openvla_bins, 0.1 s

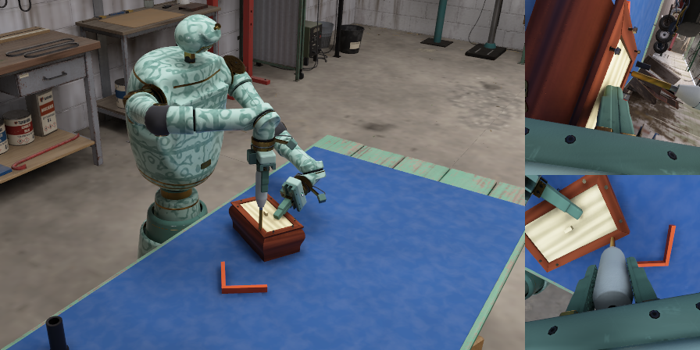R -1 29 1776, -2 89 45, 27 44 -86, 37. L 49 128 1914, -58 67 -46, -23 -68 -70, 0. Base. Camera 1087, 2 -89 -45

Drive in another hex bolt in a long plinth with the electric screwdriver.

128 129 128 128 128 128 62 128 128 128 128 128 128 0 128 128 128
